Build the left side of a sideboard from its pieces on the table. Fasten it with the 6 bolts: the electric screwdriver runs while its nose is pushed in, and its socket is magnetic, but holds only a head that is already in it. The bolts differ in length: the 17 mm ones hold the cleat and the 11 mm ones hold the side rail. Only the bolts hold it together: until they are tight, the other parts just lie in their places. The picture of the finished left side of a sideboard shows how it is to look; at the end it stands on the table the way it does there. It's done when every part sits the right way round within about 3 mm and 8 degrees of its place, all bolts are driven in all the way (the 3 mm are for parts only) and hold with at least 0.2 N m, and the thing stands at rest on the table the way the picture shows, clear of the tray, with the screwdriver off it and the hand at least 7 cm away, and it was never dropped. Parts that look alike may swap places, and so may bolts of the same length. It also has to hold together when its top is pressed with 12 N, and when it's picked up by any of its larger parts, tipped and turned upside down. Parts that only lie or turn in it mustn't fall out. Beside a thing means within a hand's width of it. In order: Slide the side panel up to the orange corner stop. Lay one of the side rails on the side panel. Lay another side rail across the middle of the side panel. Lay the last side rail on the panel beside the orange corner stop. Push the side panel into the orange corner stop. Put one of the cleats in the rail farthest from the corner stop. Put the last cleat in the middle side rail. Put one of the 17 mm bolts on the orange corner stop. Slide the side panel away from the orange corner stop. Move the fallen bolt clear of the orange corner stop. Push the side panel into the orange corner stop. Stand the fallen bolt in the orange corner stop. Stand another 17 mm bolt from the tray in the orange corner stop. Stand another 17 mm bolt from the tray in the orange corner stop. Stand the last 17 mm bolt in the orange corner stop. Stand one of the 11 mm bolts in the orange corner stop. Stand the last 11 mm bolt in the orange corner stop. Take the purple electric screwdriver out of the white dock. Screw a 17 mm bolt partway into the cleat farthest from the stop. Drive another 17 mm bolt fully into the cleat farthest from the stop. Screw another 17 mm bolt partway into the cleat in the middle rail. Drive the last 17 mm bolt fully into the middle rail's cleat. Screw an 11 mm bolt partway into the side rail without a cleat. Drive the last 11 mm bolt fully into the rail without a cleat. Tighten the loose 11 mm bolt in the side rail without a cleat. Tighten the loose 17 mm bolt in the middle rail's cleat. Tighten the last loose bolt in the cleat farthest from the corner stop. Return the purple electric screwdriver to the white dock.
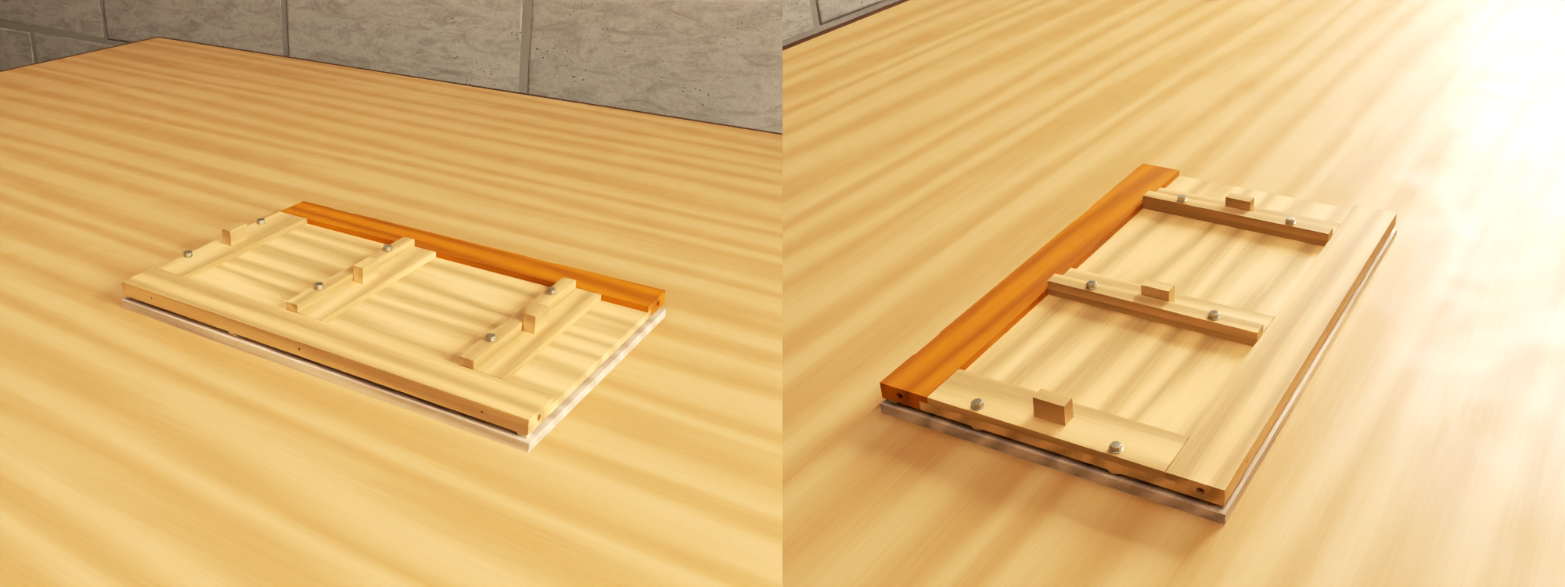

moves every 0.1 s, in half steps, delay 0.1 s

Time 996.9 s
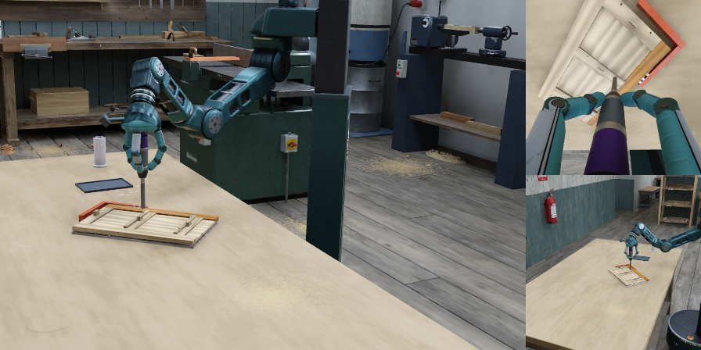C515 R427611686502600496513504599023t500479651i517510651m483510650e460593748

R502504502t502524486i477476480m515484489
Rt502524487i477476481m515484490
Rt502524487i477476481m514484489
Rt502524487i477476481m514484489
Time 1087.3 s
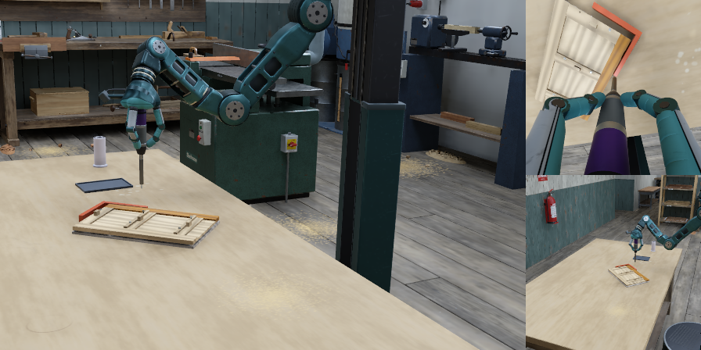C515 R424600703500600496530504595023t500480651i517510651m483510650e480581738

Rt502524486i477477481m513482490
Rt502524486i477477481m513482490
R494494496500502500500t502524486i477477481m513482490
R486490491500504500500t502524486i477477481m513482490
R471484477500506498500t502524486i477477481m513482490
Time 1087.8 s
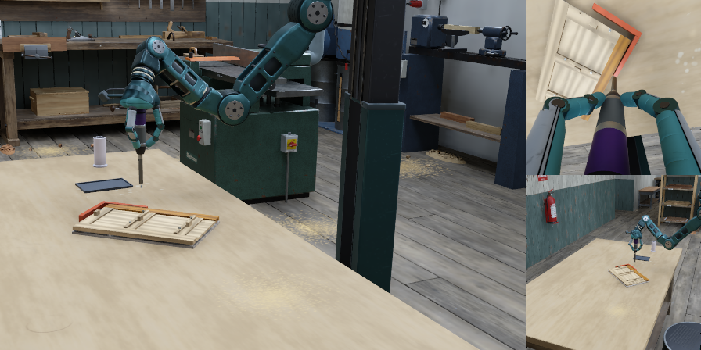C515 R423599703500600496531504595023t500480651i517510651m483510650e480580737

R456478462498510498500t502524486i477477481m513482490
R441468449498514500500t502524486i477477481m513482490
R433462441500516500500t502524487i477477481m513482490
R433458435500518500500t502524486i477477481m513482490
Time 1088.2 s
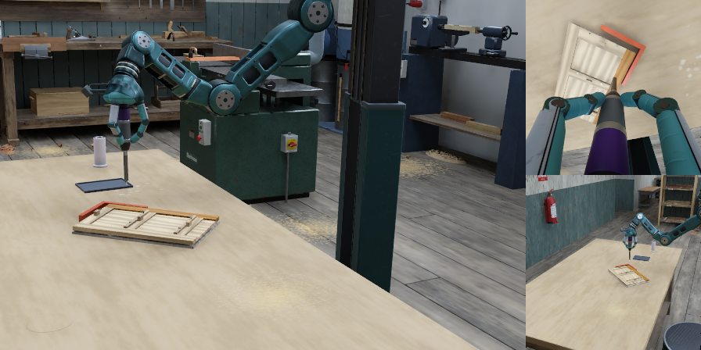C515 R413594694501600495538504592023t500480651i517510651m483510650e473573733

R435458433500518502500t502524486i477477481m512482490
R443458435500518504500t502524486i477477481m512482490
R451460440500516504500t502524486i477477481m512482490
R466468454500512504500t502524486i477477481m512482490
